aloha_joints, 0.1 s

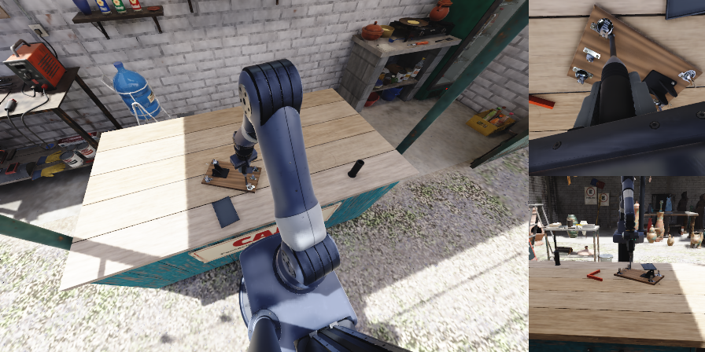R joints -7 44 96 4 29 -12, 525 67 932, 19 5 -98, -29 96 0, 32. Torso joints 590. Base. Camera 9 132 1604, 54 -18 -82, -31 -95 0
[-0.128, 0.766, 1.676, 0.061, 0.502, -0.217, 0.29, 0.590, 0.000, 0.000, 0.000]

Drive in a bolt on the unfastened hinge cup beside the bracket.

[-0.130, 0.773, 1.675, 0.059, 0.496, -0.214, 0.00, 0.590, 0.000, 0.000, 0.000]
